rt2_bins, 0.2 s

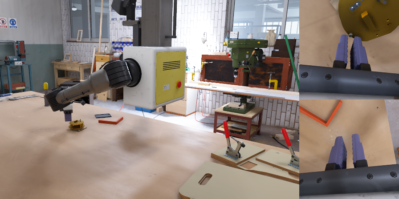R 490 -331 261, -8 3 -100, -35 -94 0, 14. L 618 72 66, 0 0 -100, -84 54 0, 10. Base. Camera -724 1059 557, 57 -79 -22, -81 -59 1

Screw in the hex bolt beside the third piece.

0 128 128 128 128 128 128 216 125 129 128 128 128 171 228 128 128 128
